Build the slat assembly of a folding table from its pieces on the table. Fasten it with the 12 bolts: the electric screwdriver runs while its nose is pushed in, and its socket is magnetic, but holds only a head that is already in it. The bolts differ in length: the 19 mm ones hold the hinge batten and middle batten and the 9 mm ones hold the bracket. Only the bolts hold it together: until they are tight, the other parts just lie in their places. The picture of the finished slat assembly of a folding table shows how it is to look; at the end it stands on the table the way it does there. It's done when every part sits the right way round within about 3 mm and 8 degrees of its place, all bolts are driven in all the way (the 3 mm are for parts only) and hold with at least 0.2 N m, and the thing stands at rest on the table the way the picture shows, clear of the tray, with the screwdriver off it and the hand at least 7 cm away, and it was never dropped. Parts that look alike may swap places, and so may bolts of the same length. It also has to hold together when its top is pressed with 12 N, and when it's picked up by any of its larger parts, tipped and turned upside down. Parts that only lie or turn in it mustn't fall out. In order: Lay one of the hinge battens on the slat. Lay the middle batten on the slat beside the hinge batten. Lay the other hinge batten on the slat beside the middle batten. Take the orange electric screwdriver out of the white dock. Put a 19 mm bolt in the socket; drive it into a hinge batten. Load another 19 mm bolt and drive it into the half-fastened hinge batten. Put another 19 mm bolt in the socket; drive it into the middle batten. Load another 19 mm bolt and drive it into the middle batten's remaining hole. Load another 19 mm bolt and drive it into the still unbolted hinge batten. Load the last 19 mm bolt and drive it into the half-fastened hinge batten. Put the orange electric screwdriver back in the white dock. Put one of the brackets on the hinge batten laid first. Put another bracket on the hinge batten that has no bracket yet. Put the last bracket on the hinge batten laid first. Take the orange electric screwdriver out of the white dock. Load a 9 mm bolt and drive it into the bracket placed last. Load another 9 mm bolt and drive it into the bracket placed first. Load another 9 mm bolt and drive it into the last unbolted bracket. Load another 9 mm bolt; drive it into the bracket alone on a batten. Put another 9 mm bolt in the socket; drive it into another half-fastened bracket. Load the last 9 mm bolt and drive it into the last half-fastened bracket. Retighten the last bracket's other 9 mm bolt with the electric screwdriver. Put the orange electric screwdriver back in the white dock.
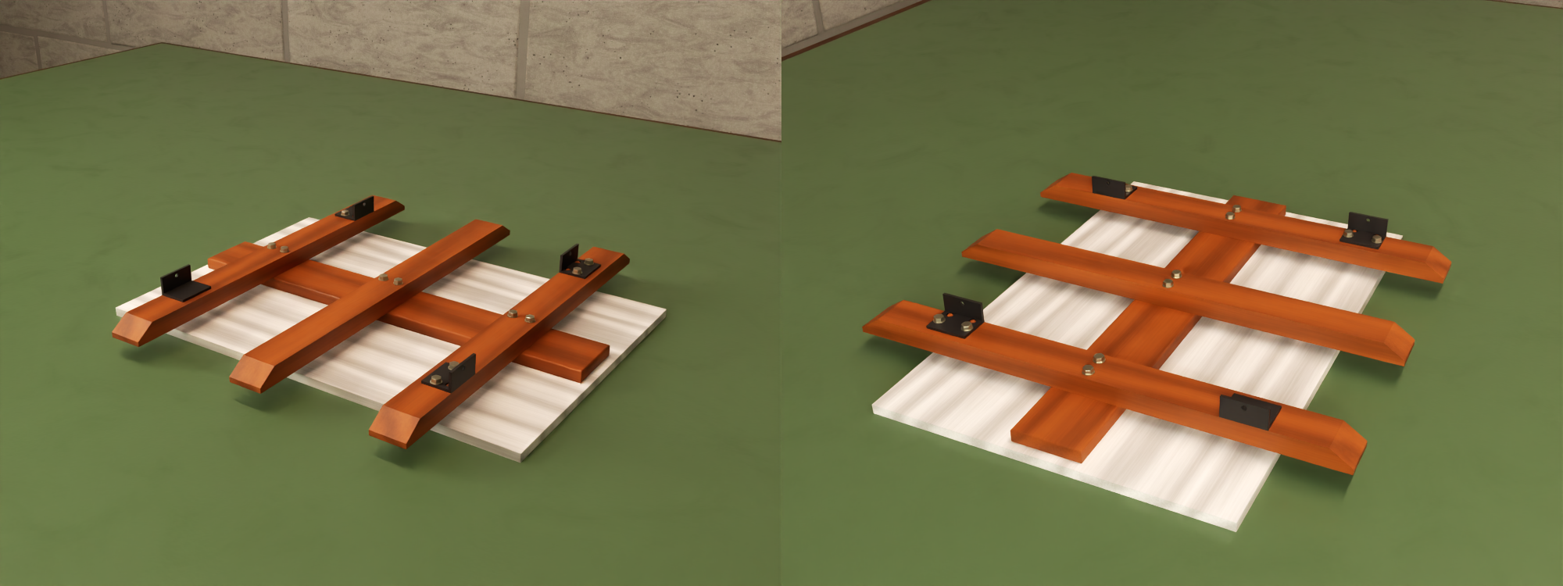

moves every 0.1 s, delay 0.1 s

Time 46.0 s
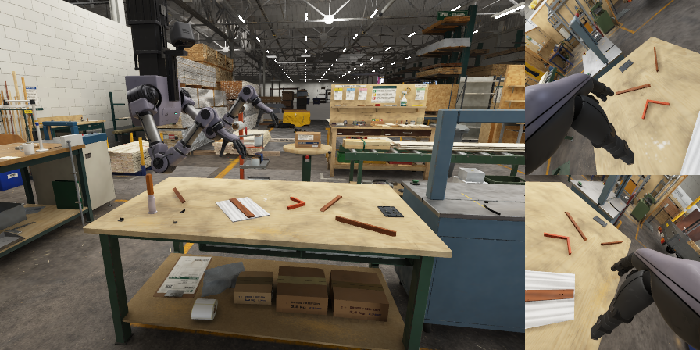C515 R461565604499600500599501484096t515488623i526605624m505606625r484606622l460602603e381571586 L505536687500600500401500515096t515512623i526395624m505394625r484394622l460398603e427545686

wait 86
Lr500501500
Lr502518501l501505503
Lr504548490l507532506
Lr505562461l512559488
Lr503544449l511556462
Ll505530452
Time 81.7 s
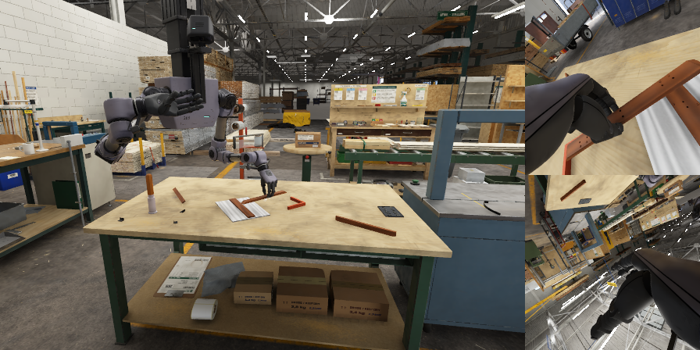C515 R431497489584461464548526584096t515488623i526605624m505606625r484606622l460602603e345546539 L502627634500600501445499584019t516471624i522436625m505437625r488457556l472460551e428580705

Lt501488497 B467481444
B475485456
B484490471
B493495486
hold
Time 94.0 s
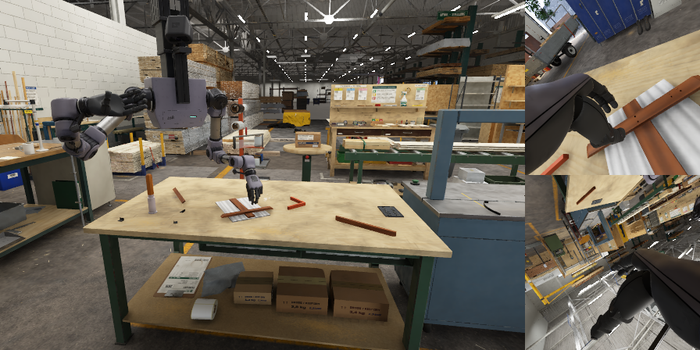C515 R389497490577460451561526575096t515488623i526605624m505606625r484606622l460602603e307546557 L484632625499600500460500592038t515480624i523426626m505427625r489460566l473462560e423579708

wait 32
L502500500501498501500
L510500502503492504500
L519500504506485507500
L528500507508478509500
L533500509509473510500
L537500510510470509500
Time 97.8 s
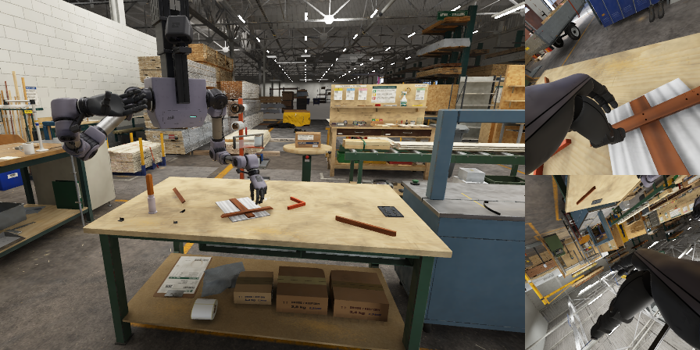C515 R389497491577460451561526575096t515488623i526605624m505606625r484606622l460602603e307546557 L490632627490599505444490582038t515480624i523426626m505427625r489460566l473462560e430581706

L540500510509470506500
L543500511509469504500
L543500512508469502500
L542500512507469500500
L542500513506468498500
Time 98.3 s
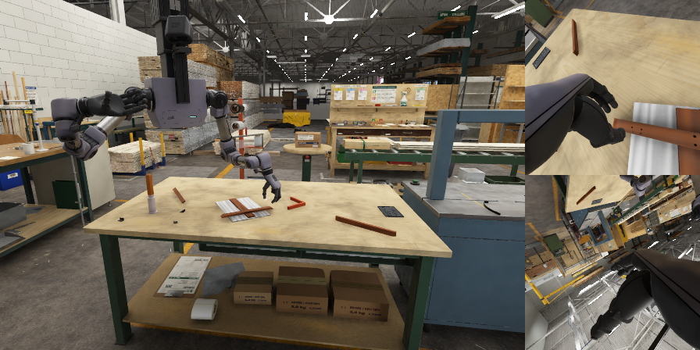C515 R389497491577460451561526575096t515488623i526605624m505606625r484606622l460602603e307546557 L510632633474596510413472540038t515480624i523426626m505427625r489460566l473462560e448581701

L543500516506468496500
L543500518505469495500
L542501519504469494500
L542501520504468492500
L539501520504469491500
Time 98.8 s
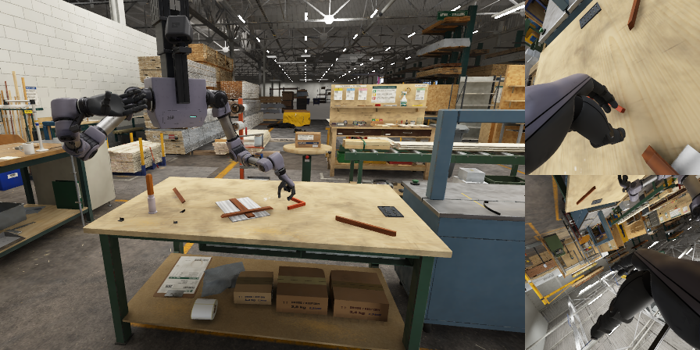C515 R389497491577460451561526575096t515488623i526605624m505606625r484606622l460602603e307546557 L532632641475597503404476484038t515480624i523426626m505427625r489460566l473462560e462578695

L539501521504469490500
L538498522503470489500
L537496523503471488500
L531496521502475489500
L523497516502482491500
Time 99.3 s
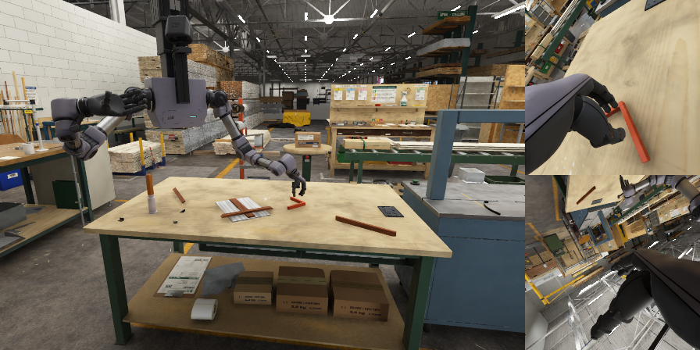C515 R389497491577460451561526575096t515488623i526605624m505606625r484606622l460602603e307546557 L554631653494600499427495432038t515480624i523426626m505427625r489460566l473462560e474574687

L512498509501490495500
hold
hold
hold
hold
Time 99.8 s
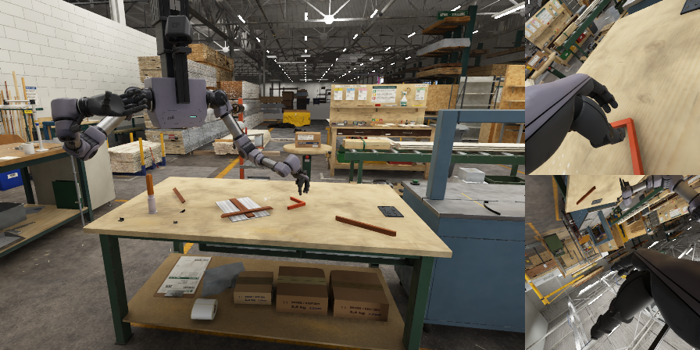C515 R389497491577460451561526575096t515488623i526605624m505606625r484606622l460602603e307546557 L558630656500600500436500423038t515480624i523426626m505427625r489460566l473462560e476573685

L500500500 B502500500
B508501500
B519503500
B530505500
B540507500
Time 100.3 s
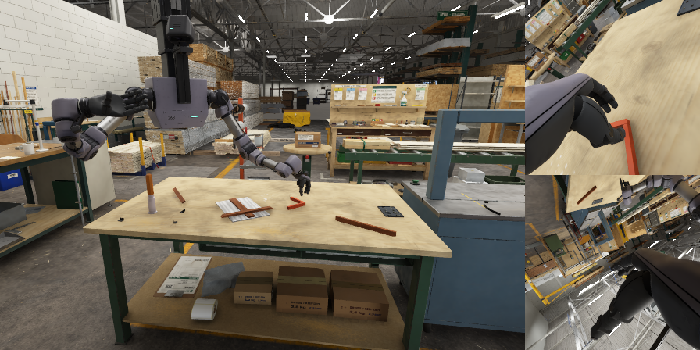C515 R392497487577460450561526575096t515488623i526605624m505606625r484606622l460602603e309546555 L561631653500600500436500424038t515480624i523426626m505427625r489460566l473462560e478573683

B549509500
B557510500
B563510500
B567511500
B570512500
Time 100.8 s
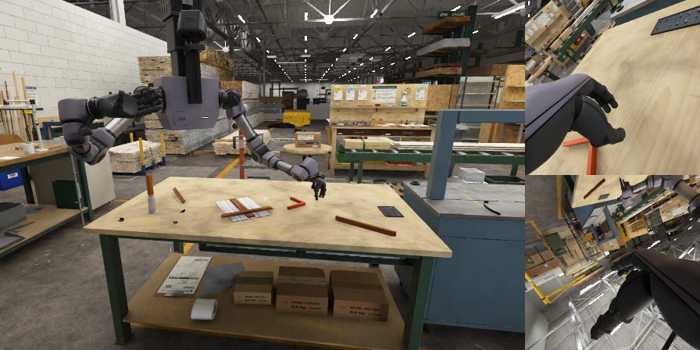C515 R413496464577460451561526575096t515488623i526605624m505606625r484606622l460602603e332546531 L583630630500600500436500424038t515480624i523426626m505427625r489460566l473462560e500573659

B572512500
B572512500
B569511500
B565511500
B559510500
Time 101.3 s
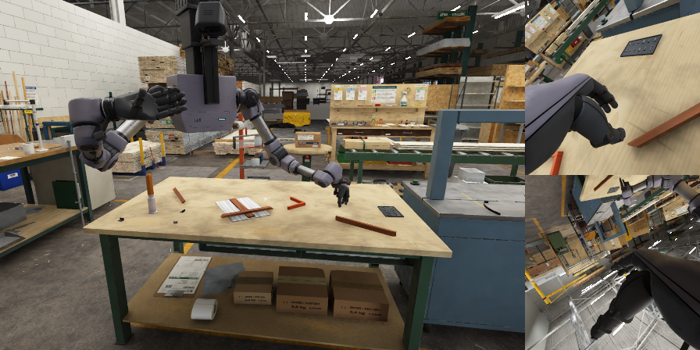C515 R436496440577460451561526575096t515488623i526605624m505606625r484606622l460602603e352546509 L605630606500600500436500424038t515480624i523426626m505427625r489460566l473462560e520573637

B551509499
B544507499
B534505500
B523504501
B513502500
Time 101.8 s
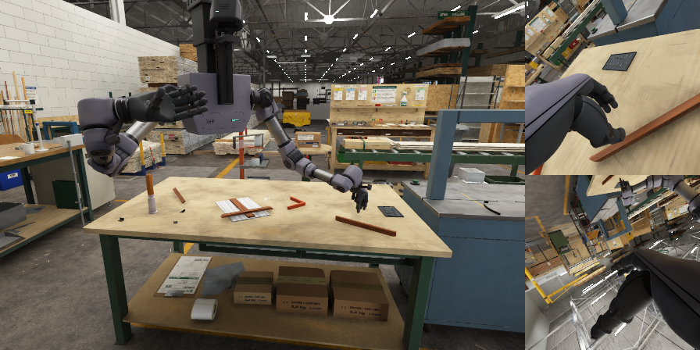C515 R452496422577460451561526575096t515488623i526605624m505606625r484606622l460602603e369546491 L621630588500600500435500424038t515480624i523426626m505427625r489460566l473462560e538573618

hold
hold
hold
hold
hold
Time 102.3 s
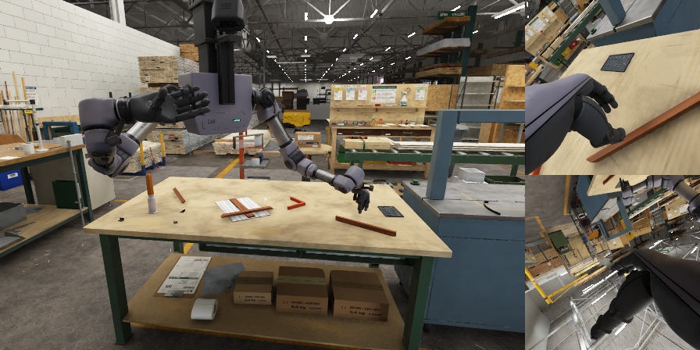C515 R453497421577460450561526575096t515488623i526605624m505606625r484606622l460602603e371546488 L622631587500600500435500424038t515480624i523426626m505427625r489460566l473462560e540573616

hold
hold
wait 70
L499504498
L497513493
L495523490
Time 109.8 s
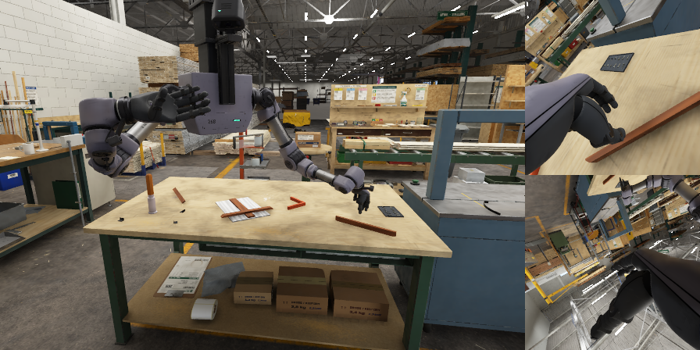C515 R453497421577460450561526575096t515488623i526605624m505606625r484606622l460602603e371546488 L622631586500600500435500424038t515480624i523426626m505427625r489460566l473462560e540573616

L495530492
L497530496
L500523500
L501513501
L503505503
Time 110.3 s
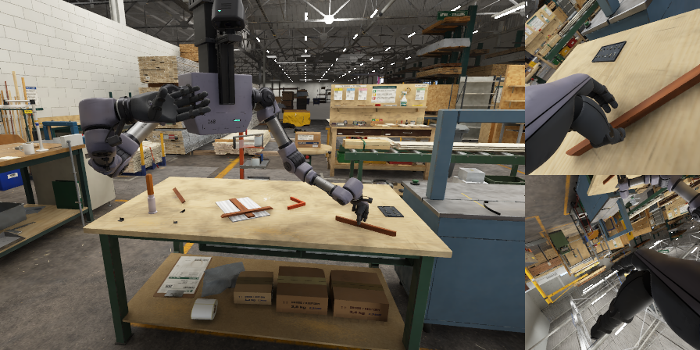C515 R453496421577460450561526575096t515488623i526605624m505606625r484606622l460602603e371546488 L621645584500600500435500424038t515480624i523426626m505427625r489460566l473462560e538574608

L504499504
L505496505
L505496506
L504497507
L505497508
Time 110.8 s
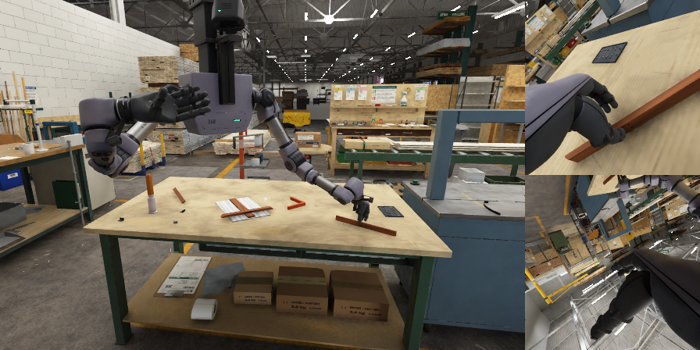C515 R453497421577460450561526575096t515488623i526605624m505606625r484606622l460602603e371546488 L623644586500600500435500424038t515480624i523426626m505427625r489460566l473462560e539574608

L505497507
L504496505
L501495501
L498495497
L495496493
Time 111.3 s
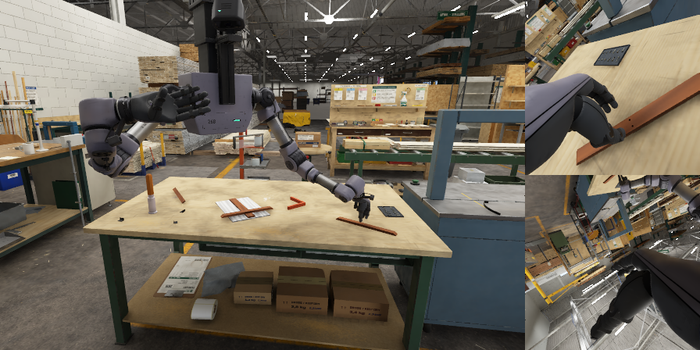C515 R453497421577460450561526575096t515488623i526605624m505606625r484606622l460602603e371546488 L624642588500600500435500424038t515480624i523426626m505427625r489460566l473462560e540573611

L494497492
L496498495
hold
hold
hold
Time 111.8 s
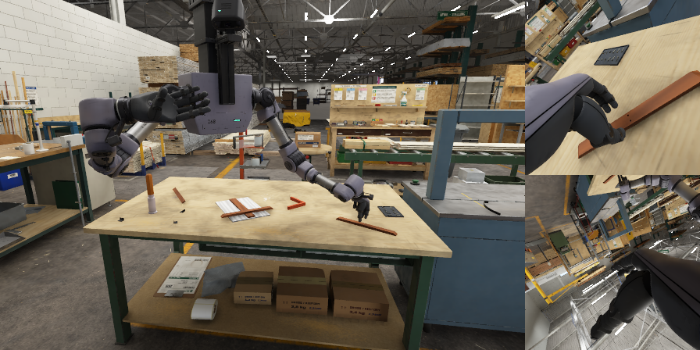C515 R453497421577460450561526575096t515488623i526605624m505606625r484606622l460602603e371546488 L622641586500600500435500424038t515480624i523426626m505427625r489460566l473462560e539574610

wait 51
L500502499
L500509497
L499514496
L499515497
L499511499
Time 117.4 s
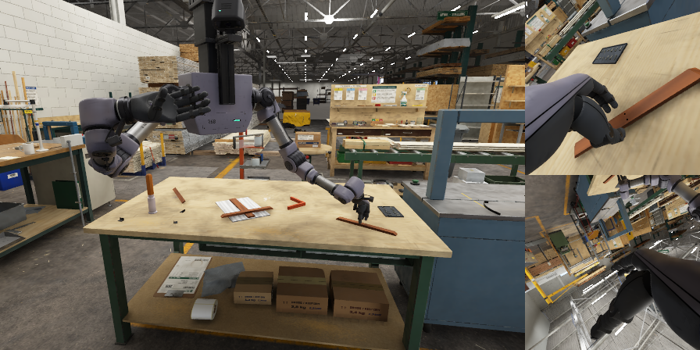C515 R453497421577460450561526575096t515488623i526605624m505606625r484606622l460602603e371546488 L623644585500600500435500424038t515480624i523426626m505427625r489460566l473462560e539574608

L500509500
L500508501
hold
hold
Li500500499
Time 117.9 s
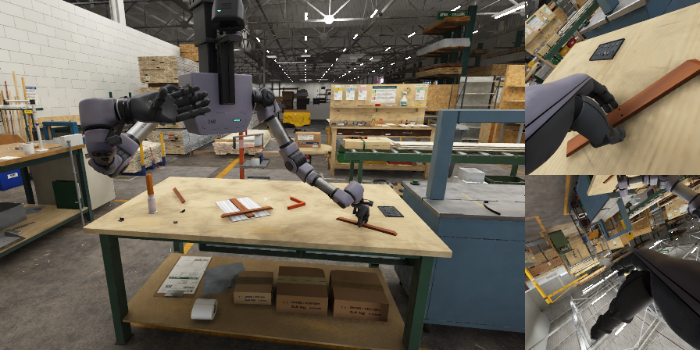C515 R453497421577460450561526575096t515488623i526605624m505606625r484606622l460602603e371546488 L622648585500600500435500424038t515480624i523427626m505427625r489460566l473462560e539573605

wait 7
Lt500499500m500501500
Lt500496500i500504500m500505500
L500499500
Lt500496500m500505500
Lt500496500i500503500m500505500
Li500503500m500505500
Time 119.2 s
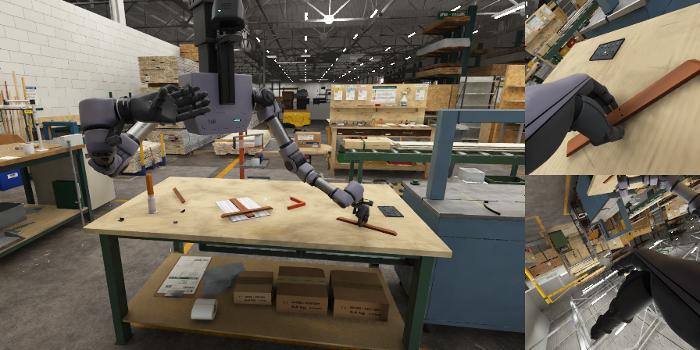C515 R453497421577460450561526575096t515488623i526605624m505606625r484606622l460602603e371546488 L622648585500600500435500424030t515476624i522431625m505432625r489460566l473462560e539573606

Lt500497500i500503500m500502500
Lt500496500i500503500m500499500
Li500503500m500498500
Lt500499500i500503500
Li500499500m500501500
Lt500495499i500501500m500503499r500500499l500500499
Lt501490497i500503499m500505498r500500497l500500497
Lt501488497i500505499m500506498
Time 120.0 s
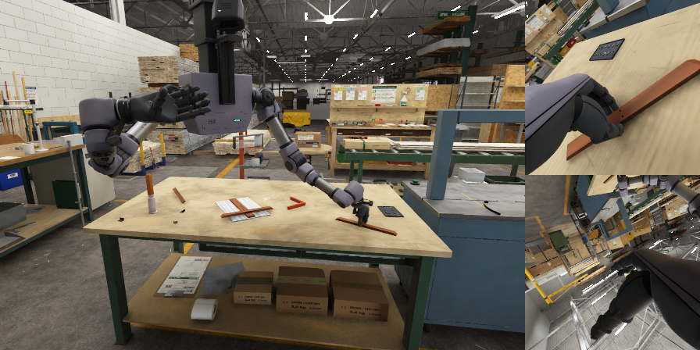C515 R453497421577460450561526575096t515488623i526605624m505606625r484606622l460602603e371546488 L622648585500600500435500424023t515472624i522434625m505434625r489460566l473462560e539573606

Lr500500497
Li500506498r500500497l500500498
Ll500500498
Lr500500497l500500498
Li500505499r500499497l500500498
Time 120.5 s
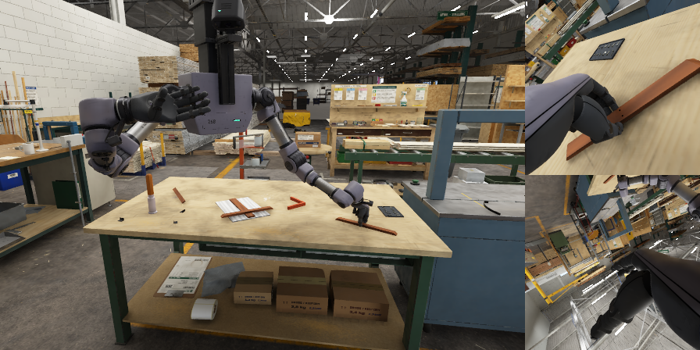C515 R453497421577460450561526575096t515488623i526605624m505606625r484606622l460602603e371546488 L622648585500600500435500424020t515470624i522435625m505435625r489460561l473462556e539573606

Ll500499498
Lr500499497l500499498
Lr500499498l500499498
Ll500499498
Lr500499499
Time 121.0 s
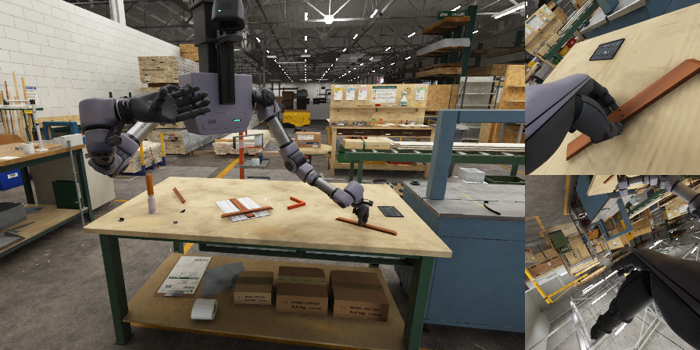C515 R453497421577460450561526575096t515488623i526605624m505606625r484606622l460602603e371546488 L622648585500600500435500424020t515470624i522435625m505435625r488458557l473461552e539573606

Lr500499499l500499499
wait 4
L500496500
L500483499
L498470500
L491463503
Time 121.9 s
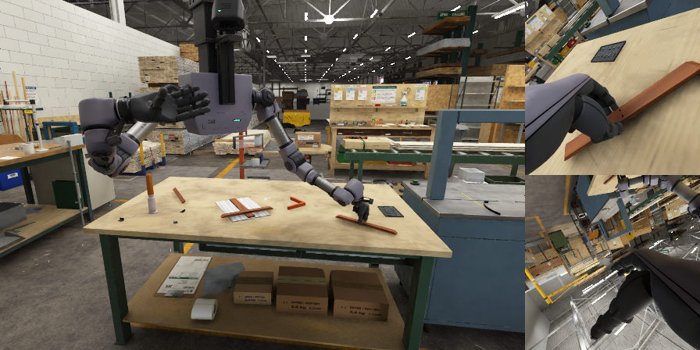C515 R453497421577460450561526575096t515488623i526605624m505606625r484606622l460602603e371546488 L622644585500600500435500424020t515470624i522435625m505435625r488457556l472460551e539574607

L480465508
L467476515500499500500
L457488521500498500500
L451494523
L452494523501498501500
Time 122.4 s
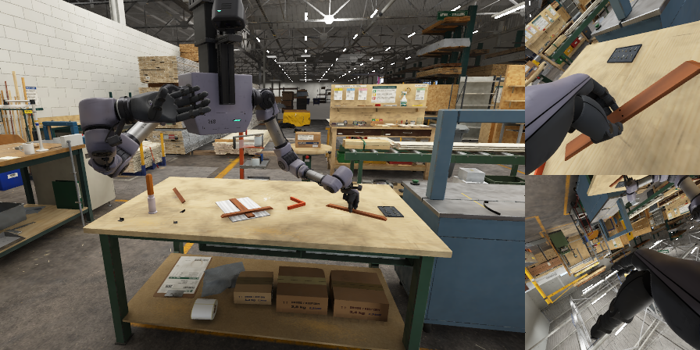C515 R453497421577460451561526575096t515488623i526605624m505606625r484606622l460602603e371546488 L608631591501600500437501423020t515470624i522435625m505435625r488457556l472460551e532576625

L452492522501498501500
L452491522500498501500
L458493519500498501500
L469494514
L484497507500499500500
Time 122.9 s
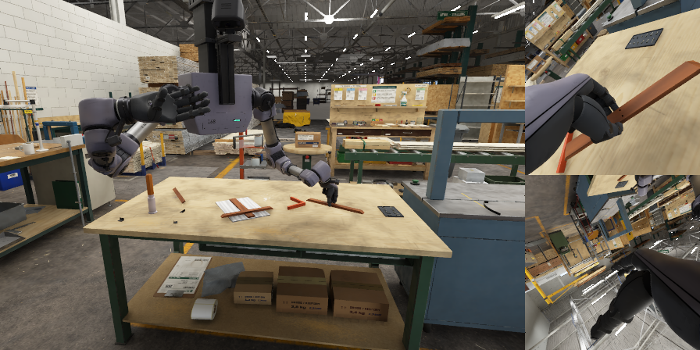C515 R453497421577460450561526575096t515488623i526605624m505606625r484606622l460602603e371546488 L585627601501600500439501421020t515470624i522435625m505435625r488457556l472460551e517576643

hold
hold
hold
hold
B500498503
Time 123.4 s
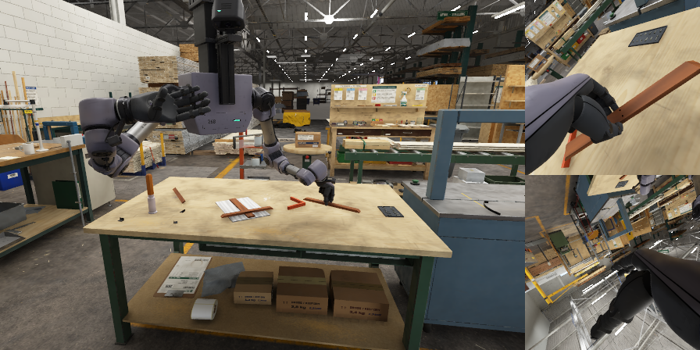C515 R453496421577460450561526575096t515488623i526605624m505606625r484606622l460602603e371546488 L582626602501600500439501421020t515470624i522435625m505435625r488457556l472460551e514576645

B500495509
B499489519
B499483530
B499477540
Lt500490497 B500472549
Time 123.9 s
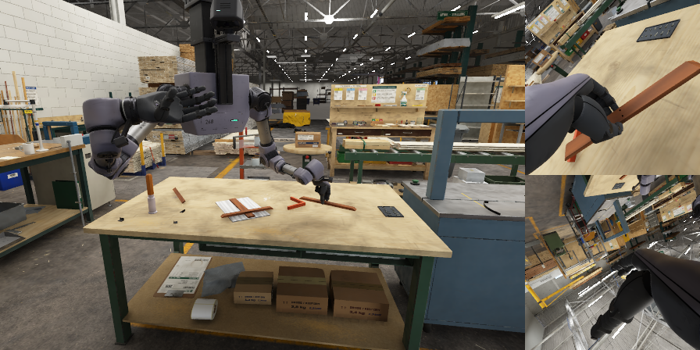C515 R459497420580460455557526578096t515488623i526605624m505606625r484606622l460602603e373546483 L577626609501600500444501417020t515470624i522435625m505435625r488457556l472460551e508576647

B500468556
B500463564
B500459570
Lt501490498 B501457575
B501454580
